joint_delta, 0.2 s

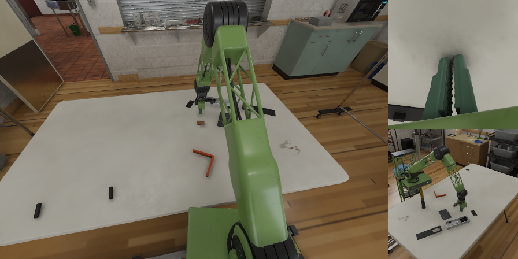R joints -13 50 101 0 29 99, 861 178 -4, 1 0 -100, -100 -6 -1, 6. Torso joints 587. Base. Head 2 48. Camera 19 197 747, 67 2 -74, 3 -100 0

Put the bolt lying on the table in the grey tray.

R500500500500500500494 B500500500
